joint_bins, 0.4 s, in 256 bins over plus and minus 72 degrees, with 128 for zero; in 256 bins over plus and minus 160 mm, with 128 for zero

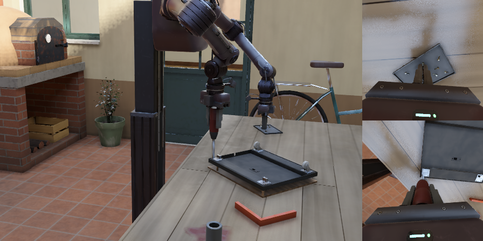R joints 81 64 -124 138 -62 -33 98, 227 -219 939, 0 0 -100, 85 -53 0, 35. L joints 39 63 -84 81 -45 -15 91, 372 389 775, 2 -1 -100, 17 99 0, 2. Torso joints 870. Base. Camera 518 -1747 1367, -26 93 -26, 96 27 1

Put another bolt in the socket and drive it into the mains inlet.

130 129 129 130 125 129 130 1 130 134 129 138 127 126 124 0 128 128 128 128
